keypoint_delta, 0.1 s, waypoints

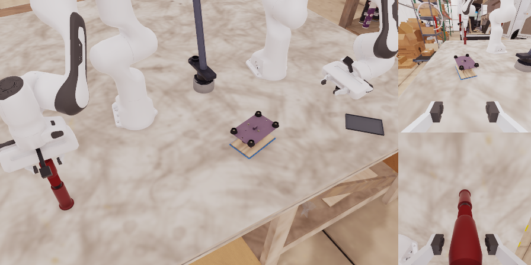R -444 739 622, 0 100 0, -88 0 -48, 58. L 513 775 1049, -90 18 -41, -41 0 91, 60. Camera 1705, 0 70 72, 100 0 0

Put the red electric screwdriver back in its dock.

R499499500502500499501501500 L500500500499500500499500500
